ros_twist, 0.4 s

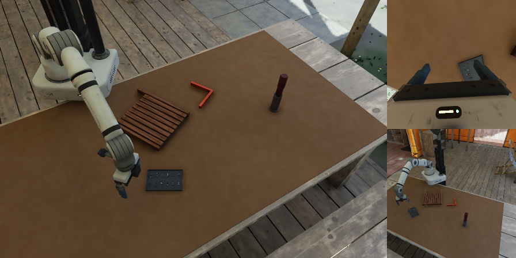R 604 413 855, 0 0 -100, -97 25 0, 110. Base. Camera 1133 662 1849, -62 -2 -78, -4 100 1

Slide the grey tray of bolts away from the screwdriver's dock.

twist: {linear: {x: -0.102, y: 0.182, z: -0.013}, angular: {x: 0.00, y: -0.01, z: 0.49}}
gripper: {position: 0.110}
cmd_vel: {linear: {x: 0.000, y: 0.000}, angular: {z: 0.000}}
